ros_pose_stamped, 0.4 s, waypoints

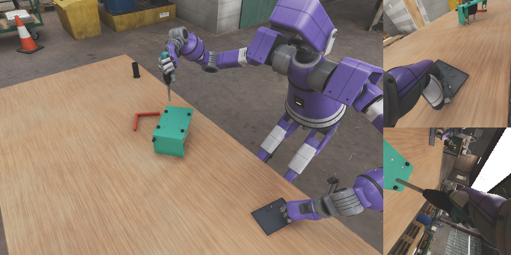R 567 -362 355, 94 -6 -34, 6 100 0, 0, tips 64 96 79, 21 35 81, 5 31 73, -11 24 54. L 425 289 10, -21 -18 -96, -76 64 5, 0, tips 18 -38 106, 19 -52 107, 6 -44 69, -10 -41 61. Base. Camera 1009 461 845, -46 -61 -65, -79 61 0
right_pose: {position: {x: 0.5670, y: -0.3620, z: 0.3550}, orientation: {x: 0.025, y: 0.819, z: -0.019, w: 0.574}}
right_gripper: {position: 0.0000}
right_thumb: {thumb_x: 0.0644, thumb_y: 0.0960, thumb_z: 0.0787}
right_index: {index_x: 0.0209, index_y: 0.0348, index_z: 0.0806}
right_middle: {middle_x: 0.0050, middle_y: 0.0308, middle_z: 0.0734}
right_ring: {ring_x: -0.0112, ring_y: 0.0240, ring_z: 0.0541}
left_pose: {position: {x: 0.4252, y: 0.2886, z: 0.0097}, orientation: {x: 0.421, y: -0.896, z: 0.035, w: 0.136}}
left_gripper: {position: 0.0000}
left_thumb: {thumb_x: 0.0177, thumb_y: -0.0383, thumb_z: 0.1059}
left_index: {index_x: 0.0192, index_y: -0.0516, index_z: 0.1074}
left_middle: {middle_x: 0.0064, middle_y: -0.0439, middle_z: 0.0687}
left_ring: {ring_x: -0.0099, ring_y: -0.0414, ring_z: 0.0606}
base: {forward: 0.0000, left: 0.0000, turn_left: 0.000}

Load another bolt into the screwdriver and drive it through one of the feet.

right_pose: {position: {x: 0.5996, y: -0.2901, z: 0.3627}, orientation: {x: 0.027, y: 0.804, z: 0.080, w: 0.589}}
right_thumb: {thumb_x: 0.0642, thumb_y: 0.0955, thumb_z: 0.0796}
right_index: {index_x: 0.0214, index_y: 0.0345, index_z: 0.0745}
right_middle: {middle_x: 0.0051, middle_y: 0.0312, middle_z: 0.0668}
right_ring: {ring_x: -0.0113, ring_y: 0.0272, ring_z: 0.0508}
left_pose: {position: {x: 0.4887, y: 0.1882, z: 0.1140}, orientation: {x: 0.422, y: -0.855, z: 0.140, w: 0.267}}
left_thumb: {thumb_x: 0.0177, thumb_y: -0.0395, thumb_z: 0.1055}
left_index: {index_x: 0.0192, index_y: -0.0505, index_z: 0.1070}
left_middle: {middle_x: 0.0063, middle_y: -0.0433, middle_z: 0.0692}
left_ring: {ring_x: -0.0099, ring_y: -0.0414, ring_z: 0.0605}
